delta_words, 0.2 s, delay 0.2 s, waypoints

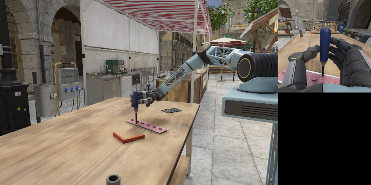R -16 253 1184, -57 1 -82, -82 0 57, 25, tips 0 -25 175, 30 23 178, 0 23 178, -30 23 178. Base. Camera 1177, 0 16 99, 100 0 0

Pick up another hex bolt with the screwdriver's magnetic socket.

R down 4 tipaway 0 close 14t500524490i500484494m500486495r500486495 B500500500
